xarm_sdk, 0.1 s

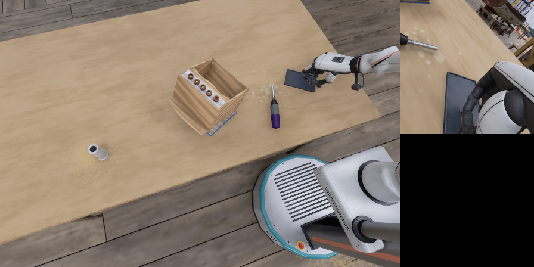R 568 -6 20, 6 3 -100, 86 51 7, 0, tips 24 57 155, 27 73 156, 10 62 96, -14 59 85, -31 57 77. Base. Camera 198 706 838, 32 -14 -94, -32 -95 3
arm.set_servo_cartesian([568.1, -5.6, 19.9, 176.1, 0.6, 120.9])
arm.set_gripper_position(0)
arm.move_thumb(24.3, 57.2, 154.6)
arm.move_index(26.7, 73.0, 156.4)
arm.move_middle(9.6, 62.4, 95.8)
arm.move_ring(-14.5, 59.0, 85.1)
arm.move_little(-30.6, 57.0, 77.2)
base.move(0.0, 0.0, 0.0)

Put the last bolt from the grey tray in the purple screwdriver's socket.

arm.set_servo_cartesian([567.7, -5.6, 19.7, 176.2, 0.6, 120.9])
arm.move_thumb(24.8, 60.4, 153.1)
arm.move_index(26.8, 70.3, 155.1)
arm.move_middle(9.5, 62.7, 96.3)
arm.move_ring(-14.4, 58.9, 85.7)
arm.move_little(-30.2, 56.7, 77.5)
